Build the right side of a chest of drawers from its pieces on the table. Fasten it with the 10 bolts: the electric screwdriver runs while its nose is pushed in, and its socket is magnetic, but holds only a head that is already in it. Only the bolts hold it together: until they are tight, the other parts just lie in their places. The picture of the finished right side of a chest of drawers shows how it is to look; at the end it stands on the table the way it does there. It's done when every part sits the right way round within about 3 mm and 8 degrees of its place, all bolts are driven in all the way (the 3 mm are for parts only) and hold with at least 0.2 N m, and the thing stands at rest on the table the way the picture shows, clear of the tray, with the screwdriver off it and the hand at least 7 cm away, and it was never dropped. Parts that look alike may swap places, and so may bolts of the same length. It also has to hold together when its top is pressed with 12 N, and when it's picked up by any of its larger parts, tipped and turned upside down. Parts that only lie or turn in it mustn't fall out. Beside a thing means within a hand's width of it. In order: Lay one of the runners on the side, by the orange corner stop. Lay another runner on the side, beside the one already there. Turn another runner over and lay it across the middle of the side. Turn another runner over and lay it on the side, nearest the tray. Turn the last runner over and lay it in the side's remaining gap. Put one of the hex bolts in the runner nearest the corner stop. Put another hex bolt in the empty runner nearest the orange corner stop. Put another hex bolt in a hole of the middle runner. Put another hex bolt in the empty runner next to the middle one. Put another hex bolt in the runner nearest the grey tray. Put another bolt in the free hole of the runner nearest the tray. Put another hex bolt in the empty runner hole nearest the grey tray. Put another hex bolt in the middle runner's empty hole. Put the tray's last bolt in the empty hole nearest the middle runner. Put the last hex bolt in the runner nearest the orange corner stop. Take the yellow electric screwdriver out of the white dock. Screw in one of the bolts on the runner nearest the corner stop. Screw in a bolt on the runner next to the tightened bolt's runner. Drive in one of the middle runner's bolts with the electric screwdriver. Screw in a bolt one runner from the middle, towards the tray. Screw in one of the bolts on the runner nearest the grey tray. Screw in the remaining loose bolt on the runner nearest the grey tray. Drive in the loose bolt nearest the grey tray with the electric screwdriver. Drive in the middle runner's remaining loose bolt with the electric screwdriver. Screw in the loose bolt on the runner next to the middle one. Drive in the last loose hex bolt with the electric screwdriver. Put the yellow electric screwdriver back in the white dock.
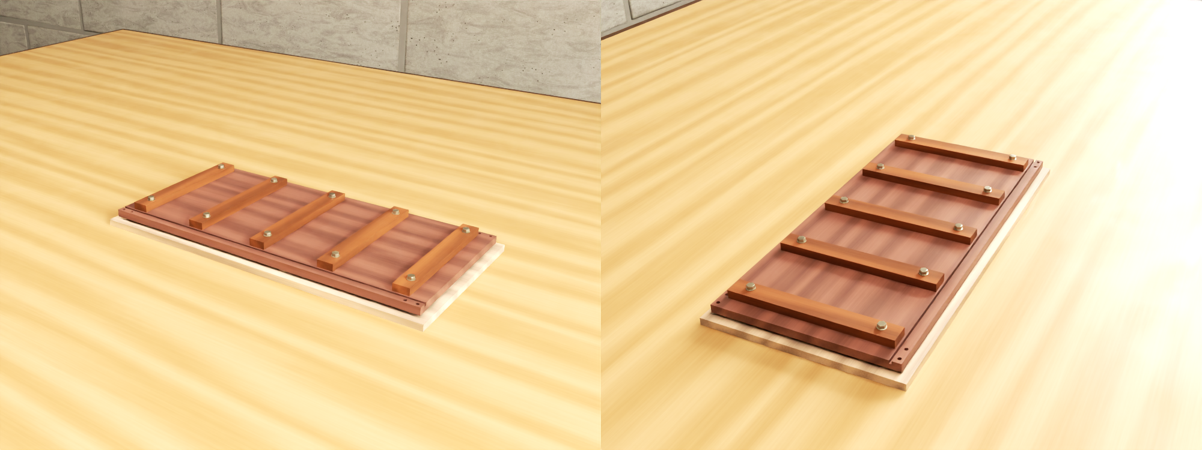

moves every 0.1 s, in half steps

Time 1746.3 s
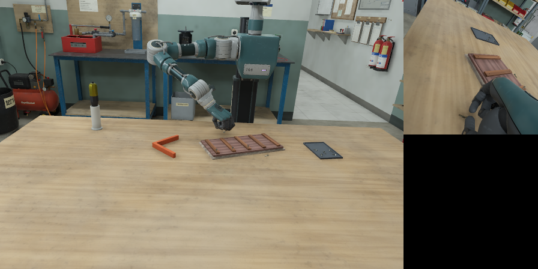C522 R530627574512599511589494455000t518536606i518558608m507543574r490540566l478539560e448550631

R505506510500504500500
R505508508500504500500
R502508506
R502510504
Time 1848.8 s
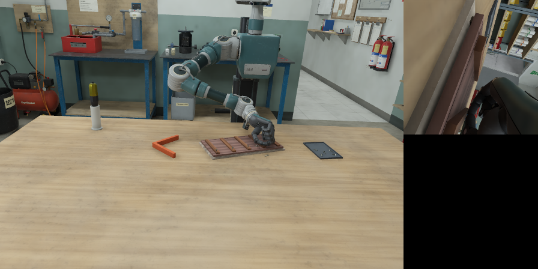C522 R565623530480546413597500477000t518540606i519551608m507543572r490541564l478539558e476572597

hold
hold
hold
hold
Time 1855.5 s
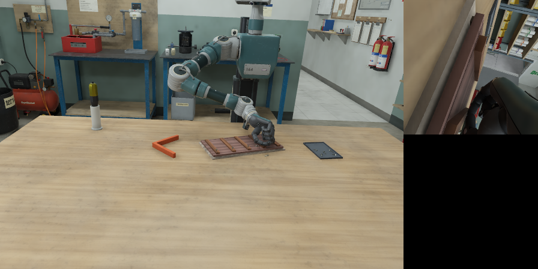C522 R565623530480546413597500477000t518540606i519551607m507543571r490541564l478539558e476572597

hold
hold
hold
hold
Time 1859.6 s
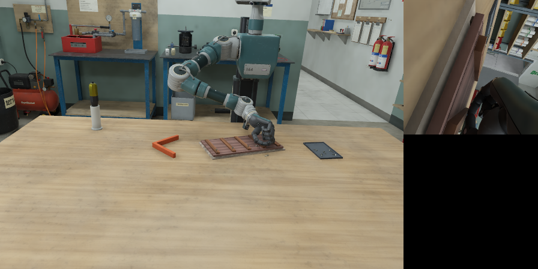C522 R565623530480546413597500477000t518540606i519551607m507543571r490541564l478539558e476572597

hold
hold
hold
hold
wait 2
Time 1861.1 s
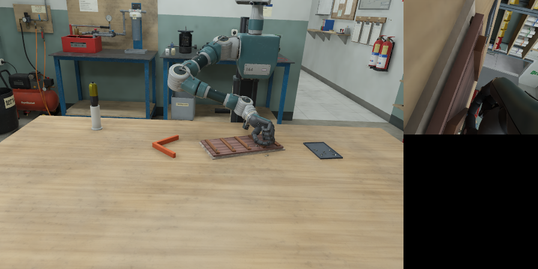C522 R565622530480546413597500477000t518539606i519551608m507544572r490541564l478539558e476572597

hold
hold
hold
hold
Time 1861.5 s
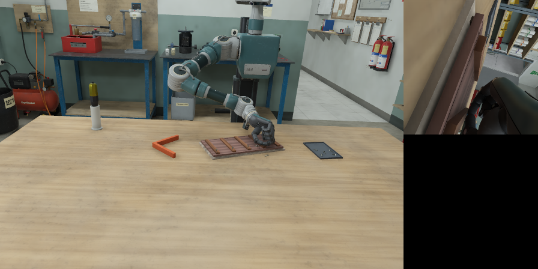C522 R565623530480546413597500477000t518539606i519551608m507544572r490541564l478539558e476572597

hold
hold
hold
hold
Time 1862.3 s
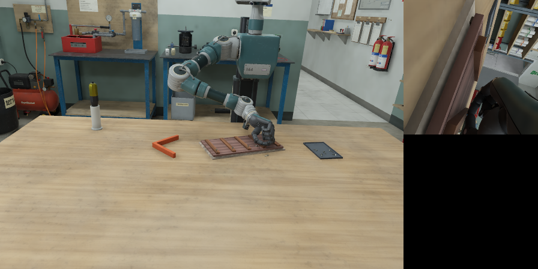C522 R565622530480546413597500477000t518539606i519551608m507544572r490541564l478539558e476572597

hold
hold
hold
hold
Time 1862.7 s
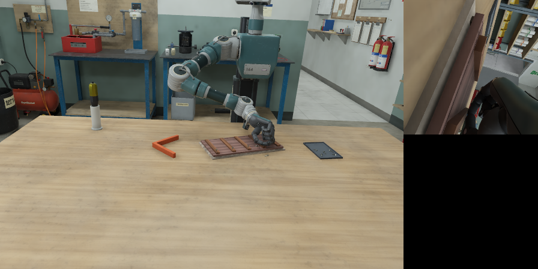C522 R565623530480546413597500477000t518540606i519551607m507543571r490541564l478539558e476572597

hold
hold
hold
hold
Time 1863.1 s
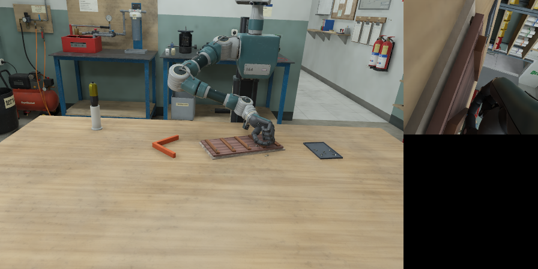C522 R565623530480546413597500477000t518539606i519551608m507543572r490541564l478539558e476572597

hold
hold
hold
hold
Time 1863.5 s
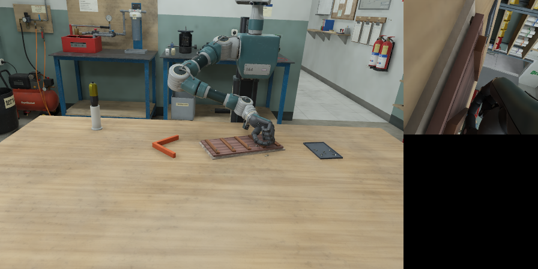C522 R565622530480546413597500477000t518539606i519551608m507543572r490541564l478539558e476572597

hold
hold
hold
hold
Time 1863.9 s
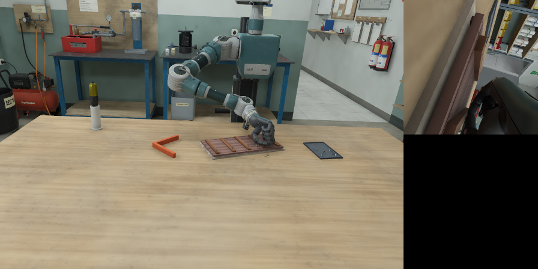C522 R565623530480546413597500477000t518539606i519551608m507543572r490541564l478539558e476572597

hold
hold
hold
hold
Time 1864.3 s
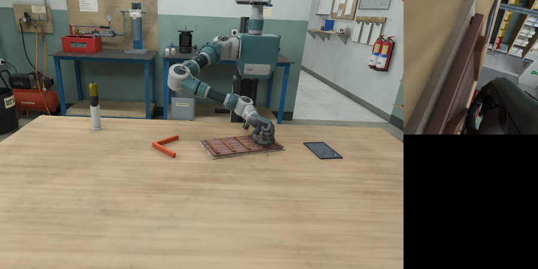C522 R565622530480546413597500477000t518540606i519551608m507543572r490541564l478539558e476572597

hold
hold
hold
hold
hold
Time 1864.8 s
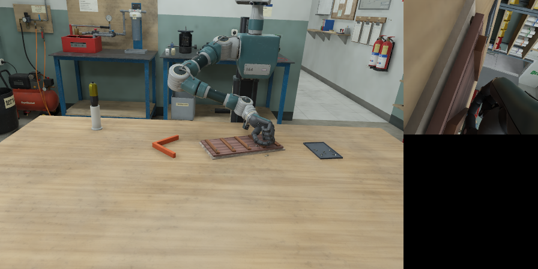C522 R565623530480546413597500477000t518539606i519551608m507543572r490541564l478539558e476572597

hold
hold
hold
hold
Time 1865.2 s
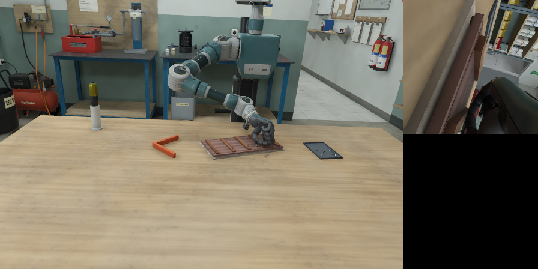C522 R565622530480546413597500477000t518540606i519551607m507543572r490541564l478539558e476572597

hold
hold
hold
hold
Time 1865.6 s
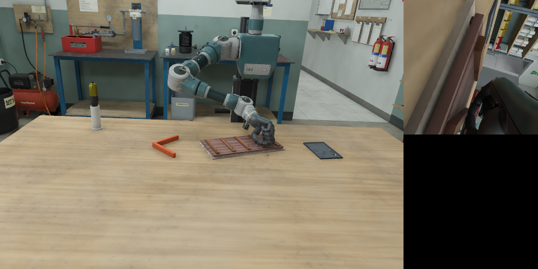C522 R565622530480546413597500477000t518540606i519551608m507543572r490541564l478539558e476572597

hold
hold
hold
hold
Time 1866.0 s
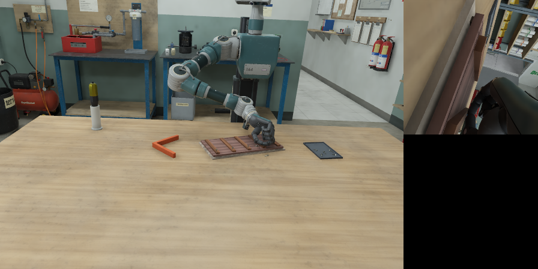C522 R565623530480546413597500477000t518540606i519551607m507543572r490541564l478539558e476572597

hold
hold
hold
hold
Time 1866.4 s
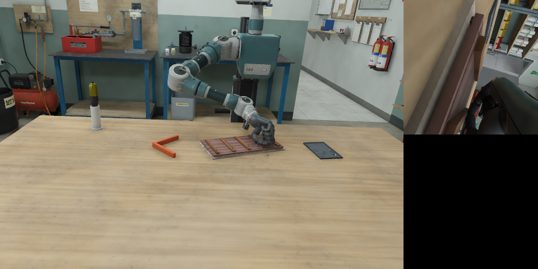C522 R565623530480546413597500477000t518540606i519551607m507543572r490541564l478539558e476572597

hold
hold
hold
hold
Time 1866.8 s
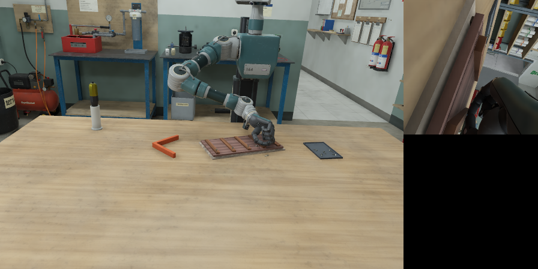C522 R565623530480546413597500477000t518540606i519551607m507543571r490541564l478539558e476572597

hold
hold
hold
hold
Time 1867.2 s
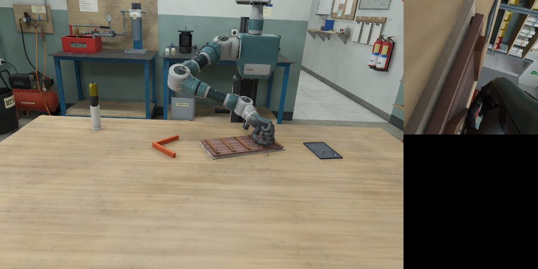C522 R565622530480546413597500477000t518540606i519551607m507543571r490541564l478539558e476572597

hold
hold
hold
hold
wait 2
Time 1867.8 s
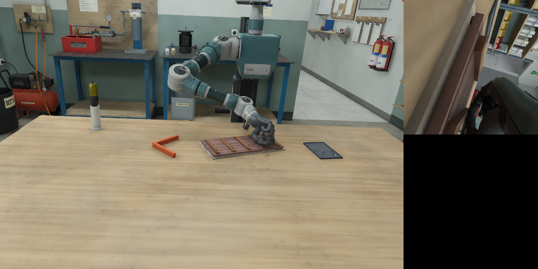C522 R565623530480546413597500477000t518540606i519551607m507543571r490541564l478539558e476572597

hold
hold
hold
hold
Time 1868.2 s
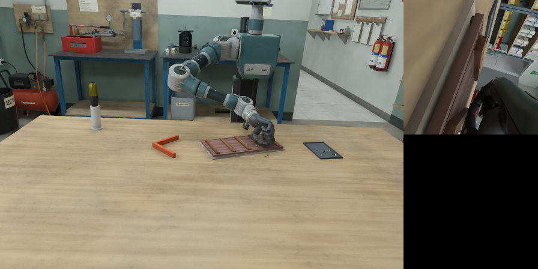C522 R565623530480546413597500477000t518540606i519551607m507543572r490541564l478539558e476572597

hold
hold
hold
hold
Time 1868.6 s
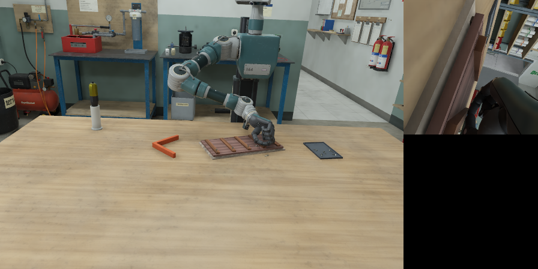C522 R565623530480546413597500477000t518540606i519551607m507543572r490541564l478539558e476572597

hold
hold
hold
hold
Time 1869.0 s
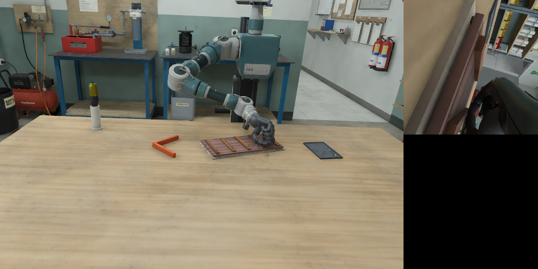C522 R565623530480546413597500477000t518540606i519551607m507543571r490541564l478539558e476572597

hold
hold
hold
hold
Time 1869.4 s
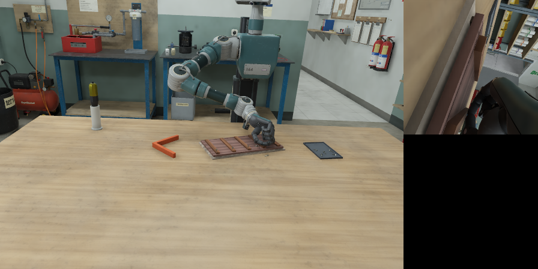C522 R565623530480546413597500477000t518539606i519551608m507543572r490541564l478539558e476572597

hold
hold
hold
hold
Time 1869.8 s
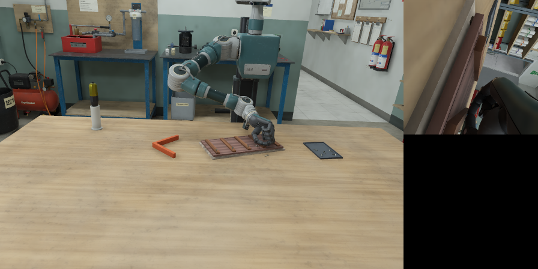C522 R565623530480546413597500477000t518540606i519551607m507543572r490541564l478539558e476572597

hold
hold
hold
hold
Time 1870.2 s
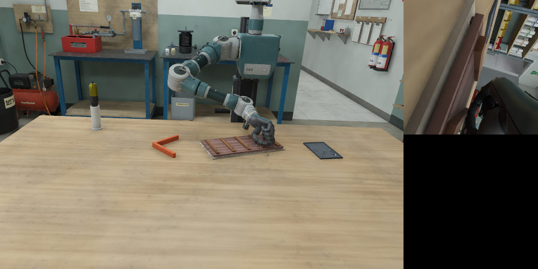C522 R565622530480546413597500477000t518540606i519551608m507543572r490541564l478539558e476572597

hold
hold
hold
hold
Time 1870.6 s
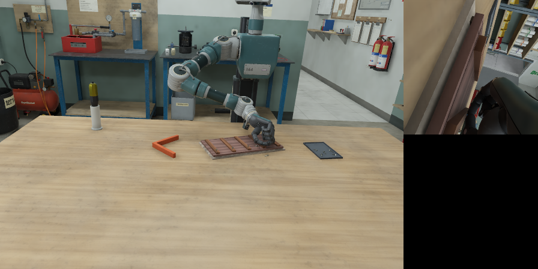C522 R565622530480546413597500477000t518540606i519551608m507543572r490541564l478539558e476572597

hold
hold
hold
hold
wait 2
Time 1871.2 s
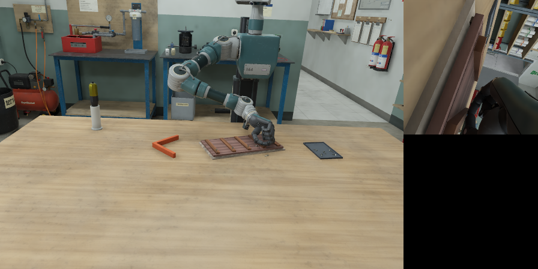C522 R565622530480546413597500477000t518539606i519551608m507544572r490541564l478539558e476572597

hold
hold
hold
hold
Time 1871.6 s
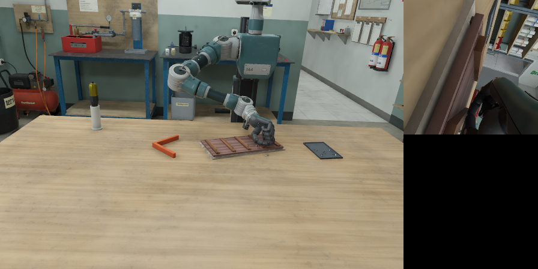C522 R565622530480546413597500477000t518539606i519551608m507543572r490541564l478539558e476572597

hold
hold
hold
hold
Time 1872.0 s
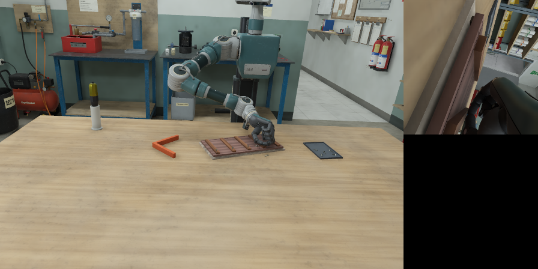C522 R565623530480546413597500477000t518540606i519551607m507543572r490541564l478539558e476572597

hold
hold
hold
hold
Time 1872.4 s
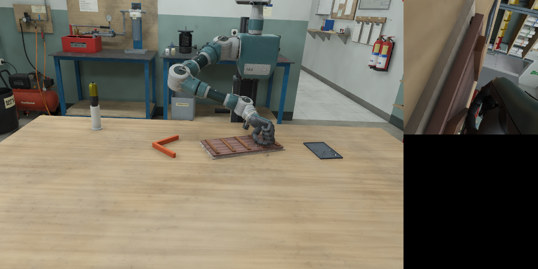C522 R565622530480546413597500477000t518540606i519551608m507543572r490541564l478539558e476572597

hold
hold
hold
hold
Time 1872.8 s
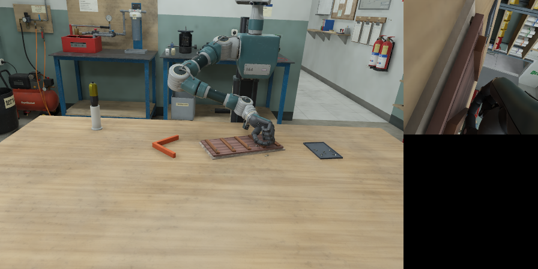C522 R565623530480546413597500477000t518540606i519551607m507543572r490541564l478539558e476572597

hold
hold
hold
hold
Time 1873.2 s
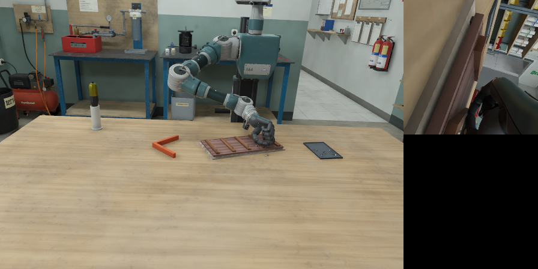C522 R565622530480546413597500477000t518540606i519551608m507543572r490541564l478539558e476572597

hold
hold
hold
hold
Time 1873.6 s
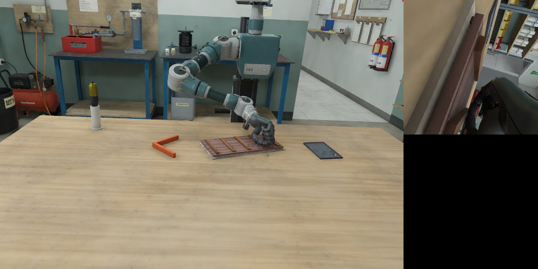C522 R565622530480546413597500477000t518540606i519551607m507543572r490541564l478539558e476572597

hold
hold
hold
hold
hold
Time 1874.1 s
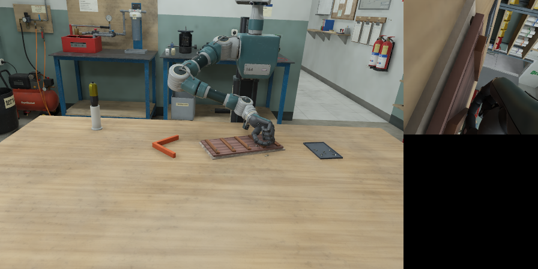C522 R565623530480546413597500477000t518539606i519551608m507543572r490541564l478539558e476572597

hold
hold
hold
hold
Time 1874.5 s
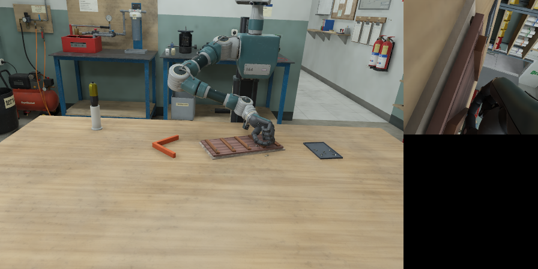C522 R565623530480546413597500477000t518540606i519551607m507543572r490541564l478539558e476572597

hold
hold
hold
hold
hold
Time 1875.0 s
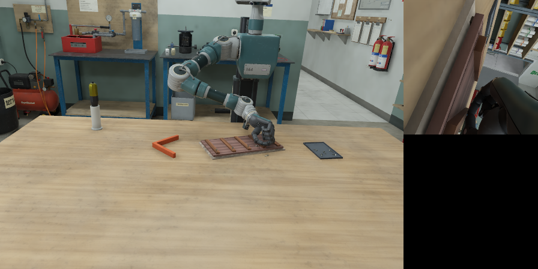C522 R565623530480546413597500477000t518540606i519551607m507543572r490541564l478539558e476572597

hold
hold
hold
hold
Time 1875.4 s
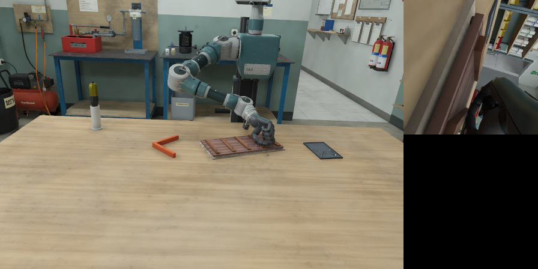C522 R565622530480546413597500477000t518539606i519551608m507544572r490541564l478539558e476572597

hold
hold
hold
hold
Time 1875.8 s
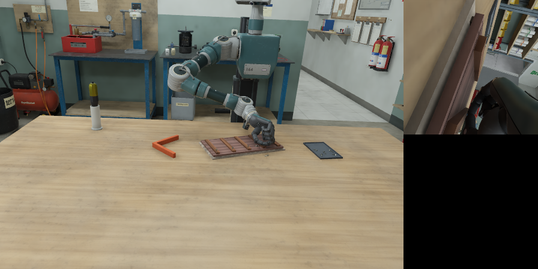C522 R565622530480546413597500477000t518539606i519551608m507544572r490541564l478539558e476572597

hold
hold
hold
hold
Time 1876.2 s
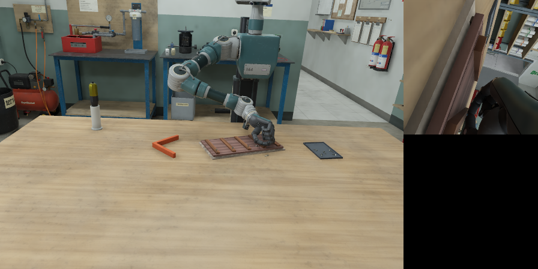C522 R565622530480546413597500477000t518539606i519551608m507543572r490541564l478539558e476572597

hold
hold
hold
hold
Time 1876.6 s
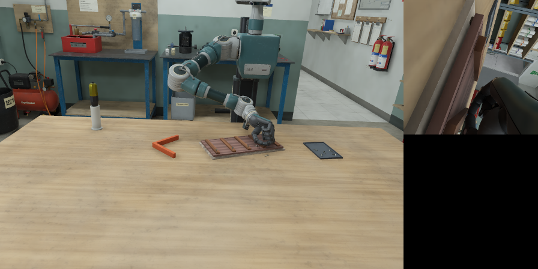C522 R565622530480546413597500477000t518539606i519551608m507543572r490541564l478539558e476572597

hold
hold
hold
hold
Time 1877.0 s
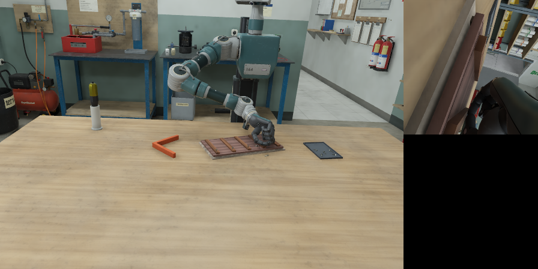C522 R565623530480546413597500477000t518540606i519551607m507543572r490541564l478539558e476572597

hold
hold
hold
hold
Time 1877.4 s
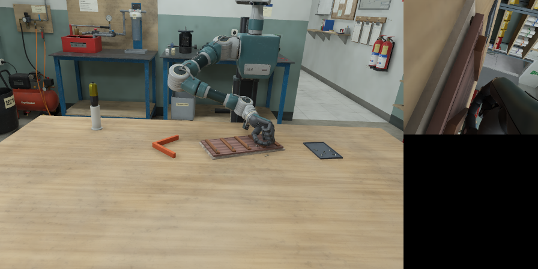C522 R565622530480546413597500477000t518539606i519551608m507543572r490541564l478539558e476572597

hold
hold
hold
hold
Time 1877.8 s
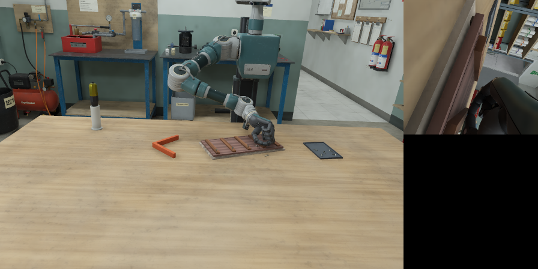C522 R565623530480546413597500477000t518540606i519551607m507543572r490541564l478539558e476572597

hold
hold
hold
hold
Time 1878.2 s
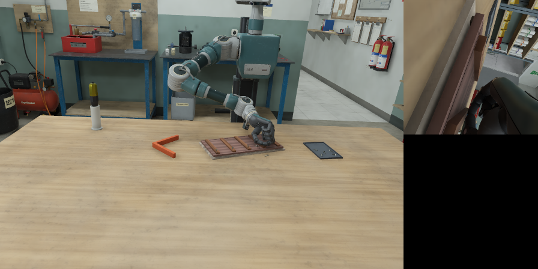C522 R565623530480546413597500477000t518540606i519551607m507543572r490541564l478539558e476572597

hold
hold
hold
hold
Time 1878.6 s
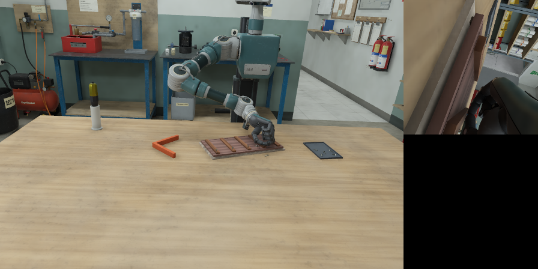C522 R565622530480546413597500477000t518540606i519551607m507543572r490541564l478539558e476572597

hold
hold
hold
hold
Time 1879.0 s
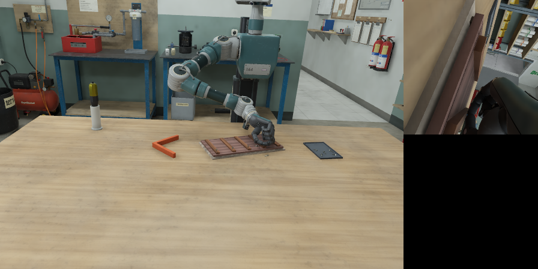C522 R565622530480546413597500477000t518540606i519551607m507543572r490541564l478539558e476572597

hold
hold
hold
hold
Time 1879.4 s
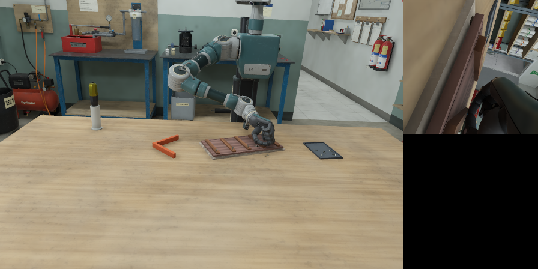C522 R565622530480546413597500477000t518539606i519551608m507544572r490541564l478539558e476572597

hold
hold
hold
hold
